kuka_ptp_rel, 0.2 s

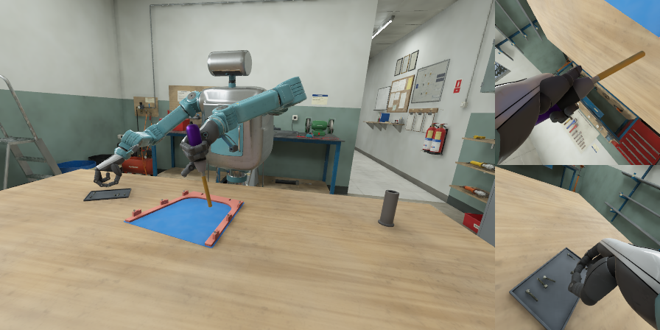R joints 49 34 -45 86 18 -68 78, 639 -255 25, 18 24 -95, 83 -56 1, 0, tips 18 40 106, 19 52 108, 7 45 63. L joints 111 33 -120 77 21 -40 6, 767 287 238, 72 65 -24, -60 76 25, 0, tips 65 -96 79, 21 -30 75, 5 -27 62. Torso joints 248. Base. Camera 1187 598 353, -89 -40 -24, -42 91 4

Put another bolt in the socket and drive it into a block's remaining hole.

R: PTP_REL {A1 -1.13, A2 1.79, A3 2.51, A4 4.16, A5 2.94, A6 0.83, A7 0.50}
L: PTP_REL {A1 3.43, A2 0.37, A3 0.66, A4 4.01, A5 3.83, A6 0.10, A7 -3.06}
L: GRIP(0.5)
